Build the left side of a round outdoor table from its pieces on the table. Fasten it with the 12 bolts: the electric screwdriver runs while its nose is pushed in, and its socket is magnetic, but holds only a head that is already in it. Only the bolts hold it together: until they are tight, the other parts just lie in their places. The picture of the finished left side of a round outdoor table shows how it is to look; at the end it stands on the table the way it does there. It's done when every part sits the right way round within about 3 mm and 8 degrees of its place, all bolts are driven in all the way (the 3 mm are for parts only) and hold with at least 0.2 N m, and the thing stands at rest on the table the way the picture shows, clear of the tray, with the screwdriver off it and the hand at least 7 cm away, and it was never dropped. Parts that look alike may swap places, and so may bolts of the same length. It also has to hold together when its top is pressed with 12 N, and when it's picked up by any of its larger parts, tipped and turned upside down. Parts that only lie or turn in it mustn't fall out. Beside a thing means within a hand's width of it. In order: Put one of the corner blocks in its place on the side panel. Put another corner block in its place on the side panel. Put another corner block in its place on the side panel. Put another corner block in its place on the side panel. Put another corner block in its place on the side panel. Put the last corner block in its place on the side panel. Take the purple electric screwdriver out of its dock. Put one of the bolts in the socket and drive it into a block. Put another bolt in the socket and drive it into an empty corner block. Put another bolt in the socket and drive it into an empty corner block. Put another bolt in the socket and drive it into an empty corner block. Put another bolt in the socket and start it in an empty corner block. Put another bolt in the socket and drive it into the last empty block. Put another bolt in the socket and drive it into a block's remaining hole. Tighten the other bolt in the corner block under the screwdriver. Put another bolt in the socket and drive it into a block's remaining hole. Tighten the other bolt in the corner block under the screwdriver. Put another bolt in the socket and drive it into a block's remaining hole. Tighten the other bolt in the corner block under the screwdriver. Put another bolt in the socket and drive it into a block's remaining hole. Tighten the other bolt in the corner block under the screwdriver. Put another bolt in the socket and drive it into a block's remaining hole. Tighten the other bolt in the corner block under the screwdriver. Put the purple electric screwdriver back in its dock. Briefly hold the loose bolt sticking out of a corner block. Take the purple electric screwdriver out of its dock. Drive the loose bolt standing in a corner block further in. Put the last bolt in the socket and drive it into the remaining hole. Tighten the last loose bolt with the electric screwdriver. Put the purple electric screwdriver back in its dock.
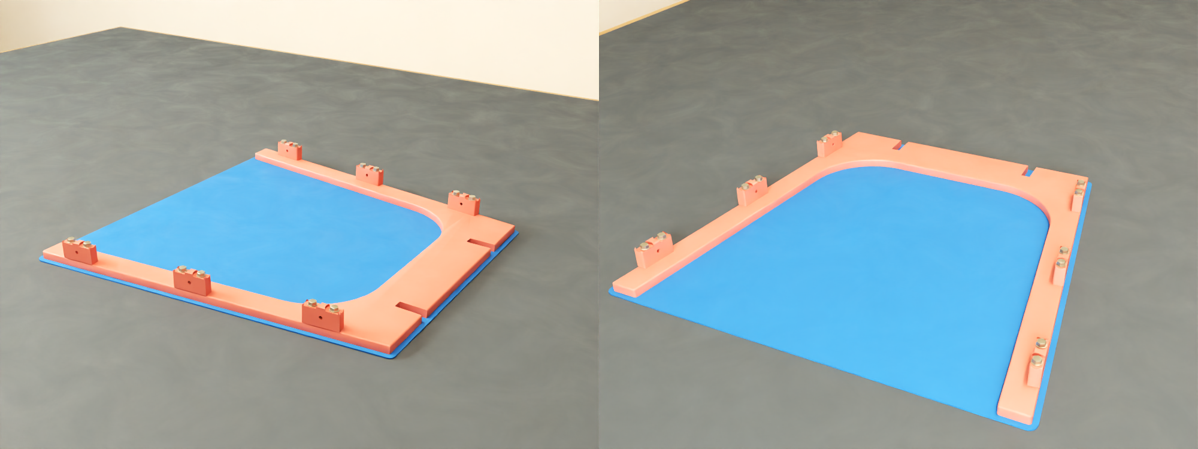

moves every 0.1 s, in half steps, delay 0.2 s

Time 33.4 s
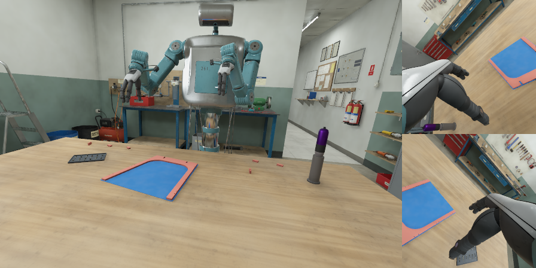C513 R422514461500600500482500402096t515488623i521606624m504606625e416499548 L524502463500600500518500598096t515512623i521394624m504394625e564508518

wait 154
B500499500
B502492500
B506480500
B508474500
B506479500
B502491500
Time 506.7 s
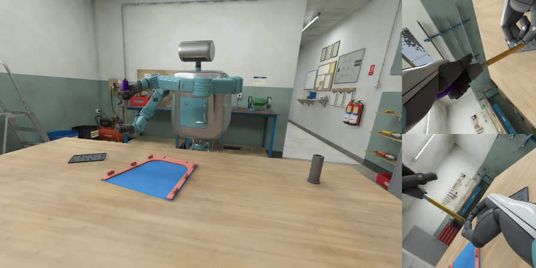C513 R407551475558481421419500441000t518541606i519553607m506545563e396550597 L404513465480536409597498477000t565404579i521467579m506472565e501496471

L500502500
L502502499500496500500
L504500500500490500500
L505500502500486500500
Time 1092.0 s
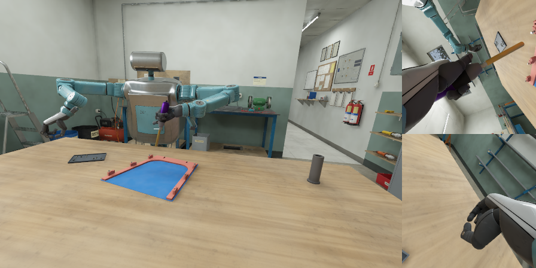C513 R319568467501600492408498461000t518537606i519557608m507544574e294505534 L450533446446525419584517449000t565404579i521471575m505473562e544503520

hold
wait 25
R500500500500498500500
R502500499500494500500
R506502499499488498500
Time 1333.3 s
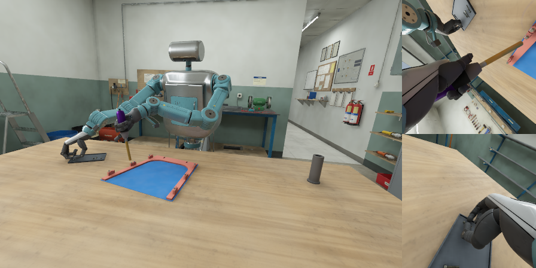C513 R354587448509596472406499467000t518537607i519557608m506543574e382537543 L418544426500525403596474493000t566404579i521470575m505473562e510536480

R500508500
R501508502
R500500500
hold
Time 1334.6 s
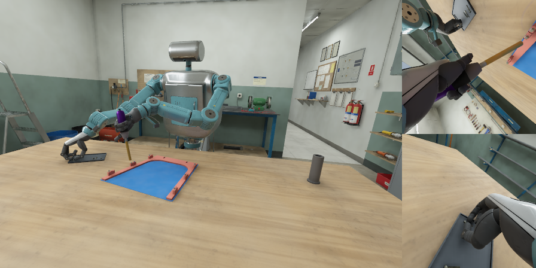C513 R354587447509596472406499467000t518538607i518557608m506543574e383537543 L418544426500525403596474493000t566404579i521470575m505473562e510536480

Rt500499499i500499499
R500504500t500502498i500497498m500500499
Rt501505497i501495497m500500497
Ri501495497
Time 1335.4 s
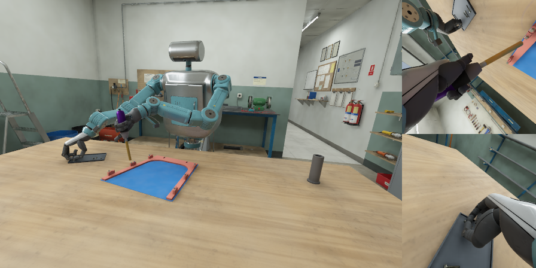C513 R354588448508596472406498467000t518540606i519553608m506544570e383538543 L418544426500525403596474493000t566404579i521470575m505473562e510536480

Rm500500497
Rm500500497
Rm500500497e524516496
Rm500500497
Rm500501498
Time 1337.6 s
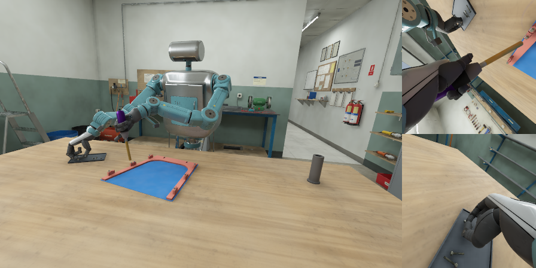C513 R358587449508596473406499467000t518540606i519552608m507545563e386542544 L418544426500525403596474493000t566404579i521470575m505473562e510536480

R501504502
R500500500
Rt500506497
hold
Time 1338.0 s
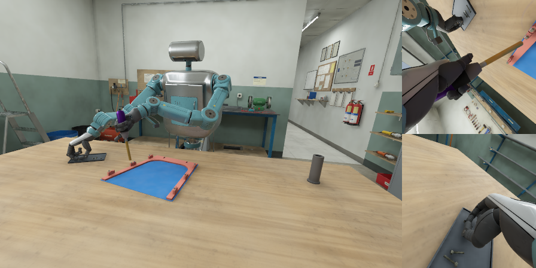C513 R359588449508596472406498467000t518540606i519552608m507545563e387542544 L418544426500525403596474493000t566404579i521470575m505473562e510536480

hold
hold
hold
hold
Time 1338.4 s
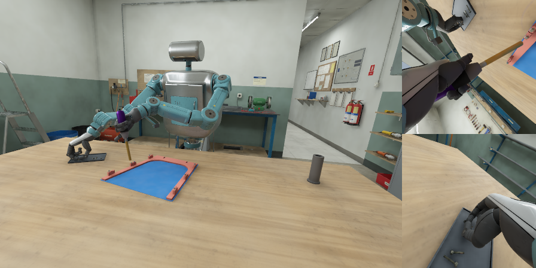C513 R359588449508596473406499467000t518540606i519552608m507545563e387542544 L418544426500525403596474493000t566404579i521470575m505473562e510536480

Rt500504498i501496498
Rt500501499i500499499
Rt500499500i500501500
Rt500498500i500502500
Rt500497500i500503500
Ri499504500m500500501
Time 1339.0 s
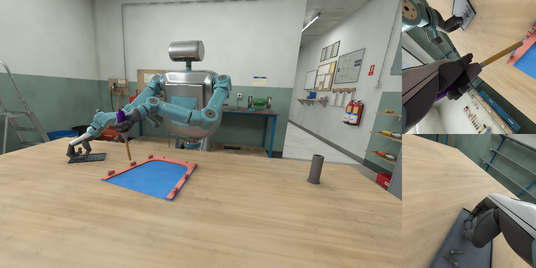C513 R359588449508596473406499467000t518540606i519553608m507545563e387542544 L418544426500525403596474493000t566404579i521470575m505473562e510536480

Rm500499503
hold
hold
Rm500500502
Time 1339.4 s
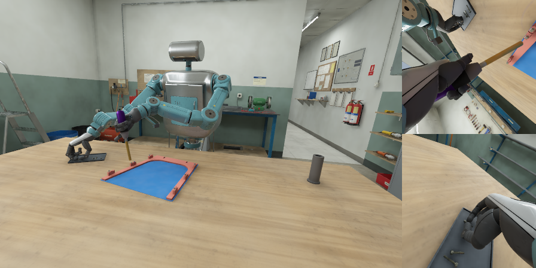C513 R359588449508596473406499467000t518537606i518557608m507544564e387542544 L418544426500525403596474493000t566404579i521470575m505473562e510536480

Rm500500505
hold
Rm500501504
Rm500500502
Rm500500502
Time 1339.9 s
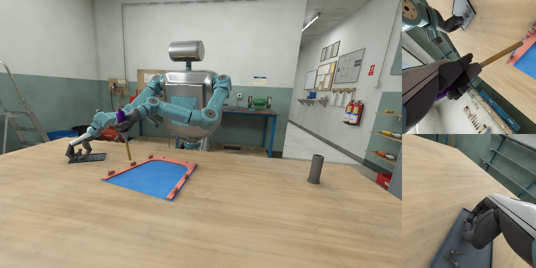C513 R359588449508596473406499467000t518537606i518557608m507544570e387542544 L418544426500525403596474493000t566404579i521470575m505473562e510536480

Rm500500502
R500502500m500500502
R501504502
R501506502m500500502
hold
R500500500
hold
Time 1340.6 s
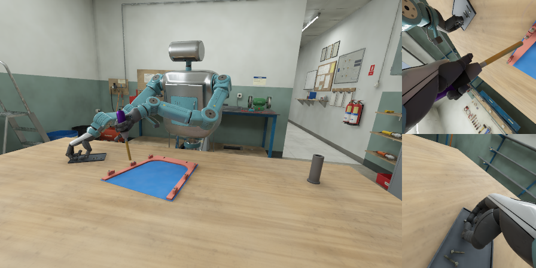C513 R359588449508596472406498467000t518537606i518557608m507544574e387542544 L418544426500525403596474493000t566404579i521470575m505473562e510536480

hold
Rt500500501
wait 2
Rt499499501
Rt500502500i501497500
R500502500t500504500i501495500
hold
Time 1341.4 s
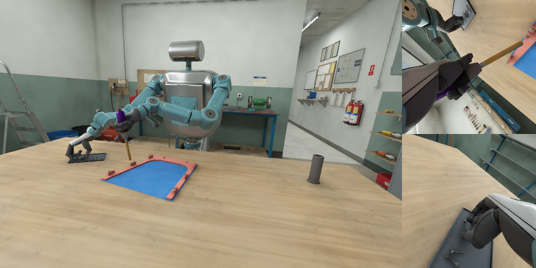C513 R359588449508596473406499467000t518537606i518557608m507544574e387542544 L418544426500525403596474493000t566404579i521470575m505473562e510536480

R500504500t500504500i500496500
Rt500499500i500499500
Rt500501498i500497498m500500499
Rt500502498m500500497
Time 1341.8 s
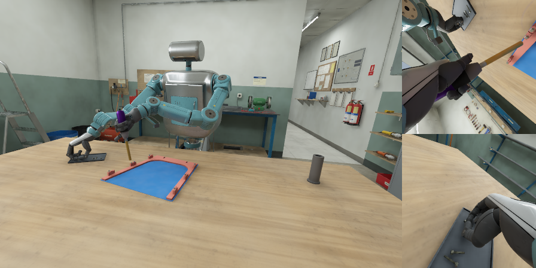C513 R359588449508596472406498467000t518540606i519553608m507544574e387542544 L418544426500525403596474493000t566404579i521470575m505473562e510536480

hold
Rt500503499m500500497
R501504502m500500497
Rm500500497
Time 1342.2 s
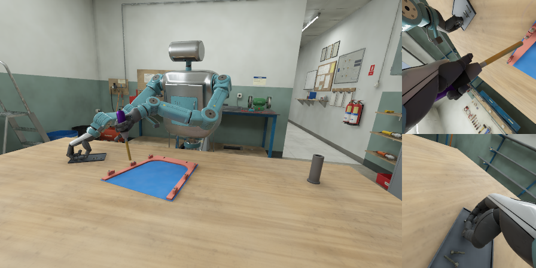C513 R359588449508596472406498467000t518540605i519553607m507544571e387542544 L418544426500525403596474493000t566404579i521470575m505473562e510536480

Rm500500497
hold
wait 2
Re531518497
hold
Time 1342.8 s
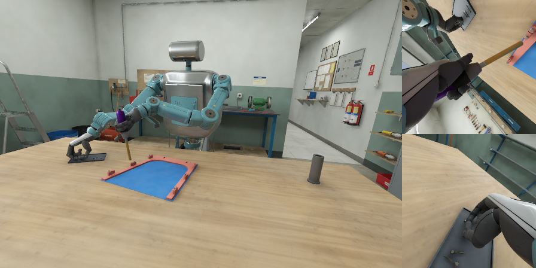C513 R359588449508596472406498467000t518540605i519553607m507544567e387542544 L418544426500525403596474493000t566404579i521470575m505473562e510536480

hold
R500502500
R500498500
R500494500
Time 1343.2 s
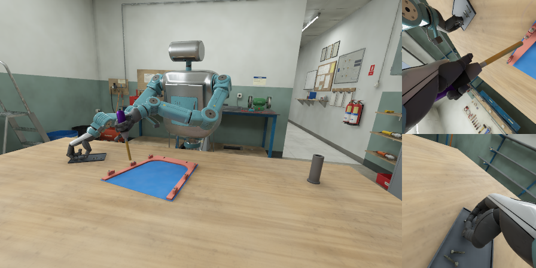C513 R359588449508596472406499467000t518540606i519553607m507544567e391544544 L418544426500525403596474493000t566404579i521470575m505473562e510536480

R500490500i500497499
R500486500i501496498m500500499
R500488500t501504498m500500498
R500490500t501505497i501495497m500500497
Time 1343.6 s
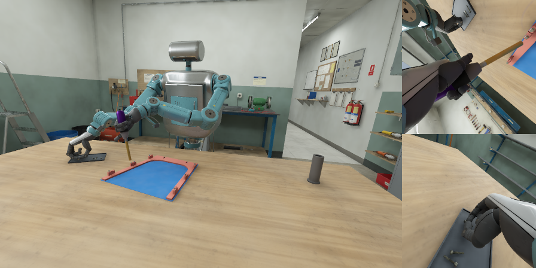C513 R359587449508596473406499467000t518540606i519553608m507544567e390544544 L418544426500525403596474493000t566404579i521470575m505473562e510536480

R500494500
Rm500501498
hold
Rm500501499
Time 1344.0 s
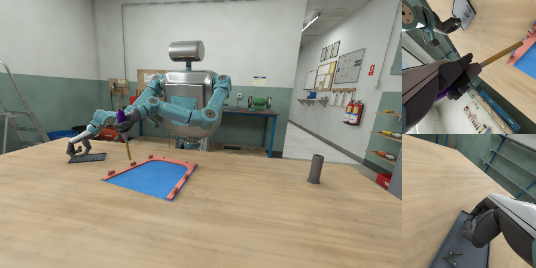C513 R359585449508596473406499467000t518540606i519552608m507545564e390544544 L418544426500525403596474493000t566404579i521470575m505473562e510536480

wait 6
R500498500
R500494500 L500488500
R500488500 L498476501
R503478503497500497500 L495456504503502501500
R509468505491498495500 L493438510503506501500
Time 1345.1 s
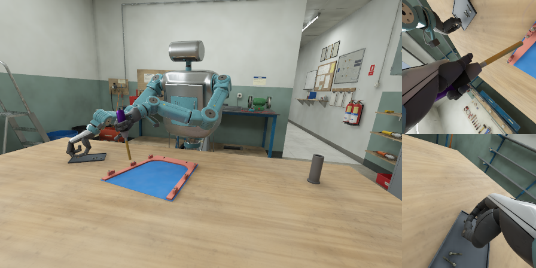C513 R359584449508596473406499467000t518540606i519552608m507545563e390544544 L417541426500525403596474493000t566404579i521470575m505473562e509535479

R516458506486498493500 L488420516503510503500
R520450506483496490500 L482414523506516504500
R526448508476496486500 L473420532507522506500
R529452511471494484500 L465434535508526508500
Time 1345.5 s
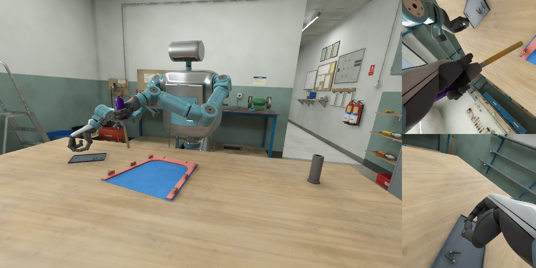C513 R362575450513592464406500465000t518540606i519552608m507545563e389546548 L414526429492527404596476485000t566404579i521470575m505473562e508529476

R532464512469494483500 L461454539510530509500
R534476513468494481500 L457468541510532509500
R536486512468494481500e509528551 L455470542510534509500
R533494511469494483500 L456468544511534510500
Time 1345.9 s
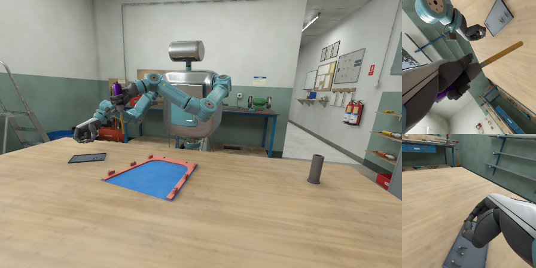C513 R369567452526579445408503461000t518540606i519552608m507545563e390552557 L405516438470531410592483464000t566404579i521470575m505473562e506524474

R532498512469494483500 L457464541510532509500
R532502512469494483500 L460464538510530507500
R533500510468494481500 L469472529507524506500
R535496509468494481500 L478488520506516504500
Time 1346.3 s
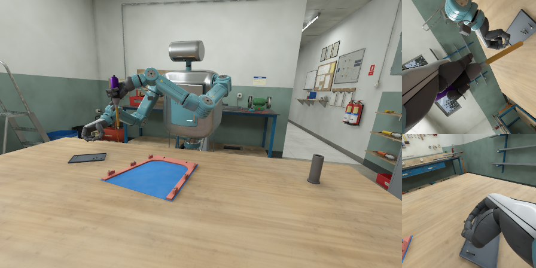C513 R377565454537561430410504456000t518540606i519552608m507545563e393557567 L395508447448534422581492442000t566404579i521470575m505473562e503519473

R535490511467494484500 L489500509503510503500
R535488511467494484500 L495506504
R535484509468494481500
R536480506468494481500 L500502500
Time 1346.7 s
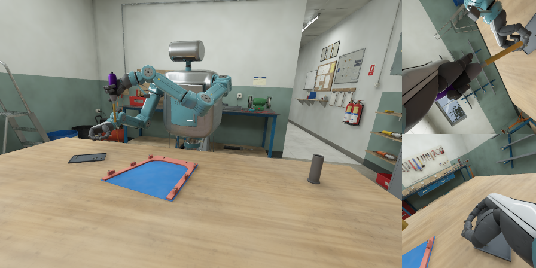C513 R385562455547537420413504451000t518540606i519552608m507545563e398561575 L392508450441535427576495436000t566404579i521470575m505473562e502518473

R536480508469494483500
R536482508469494483500 L501500502502500499500
R534482507469494483500
R534484507469494483500
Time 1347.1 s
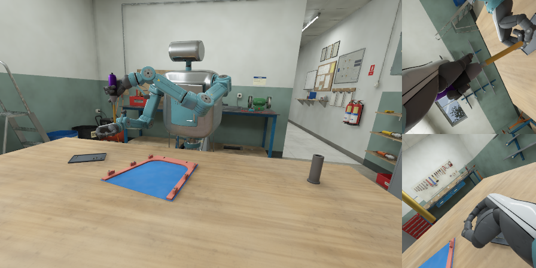C513 R393557456554511416416503446000t518540606i519552608m507545563e401563580 L392508450441535427576495435000t566404579i521470575m505473562e502518473

R530486509471494484500
R527486508476494486500
R519488504483496490500
R514492502487498495500
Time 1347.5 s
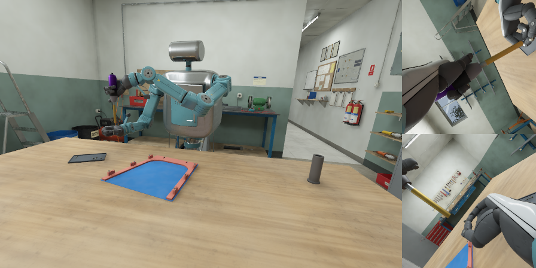C513 R399553458557488419418501443000t518540606i519552607m507545563e398562582 L392508450441535427576495435000t566404579i521470575m505473562e502518473

R507496501492498497500
R503498501
hold
hold
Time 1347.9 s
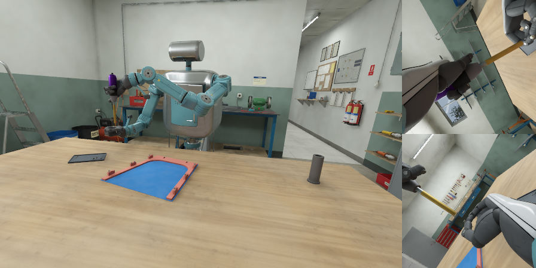C513 R401551459557481420419500442000t518540606i519552607m507545563e397561582 L392508450441535427576495435000t566404579i521470575m505473562e502518473

hold
Rt500505497
hold
hold
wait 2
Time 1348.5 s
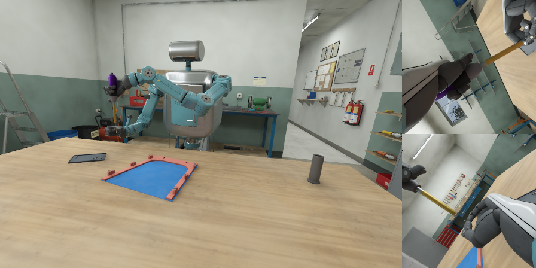C513 R401551459557481420419500441000t518540606i519552607m507545563e397561582 L392508450441535427576495435000t566404579i521470575m505473562e502518473

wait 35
L502500499502496499500
L505500498502490499500
L507502497499480498500
L509502496499472498500
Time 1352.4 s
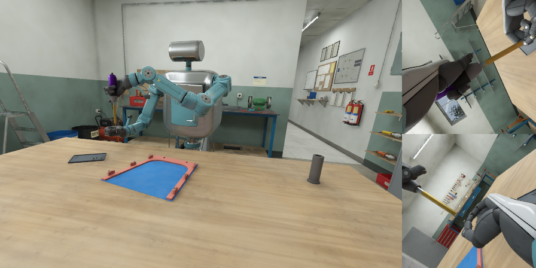C513 R401551459557481420419500442000t518540606i519552607m507545563e397561582 L392508450443535426578496438000t566404579i521470575m505473562e502519473

L508502499500472500500
L508504499502476499500
L506506499502484499500
L504508498
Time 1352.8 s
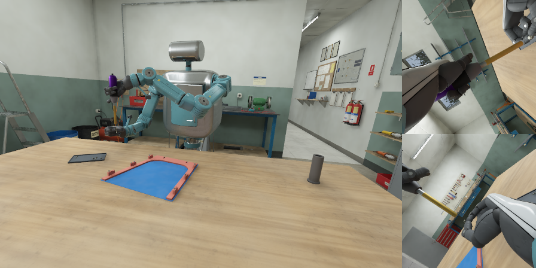C513 R401551459557481420419500442000t518540606i519552607m507545563e397561582 L394509448458535416589495454000t566404579i521470575m505473562e499521476

L502506499
L501504502500500500500
L501502502
hold
